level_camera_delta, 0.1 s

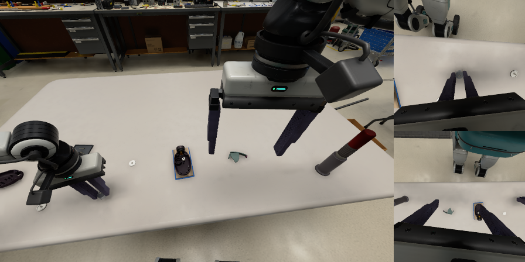R 101 249 185, 0 100 0, -100 0 3, 128. L -307 480 178, 0 100 -1, -94 0 -33, 23. Base. Head 2 47. Camera 519, 0 73 68, 100 0 0

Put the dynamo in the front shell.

R500500500 L513480508500488500477 B500500500
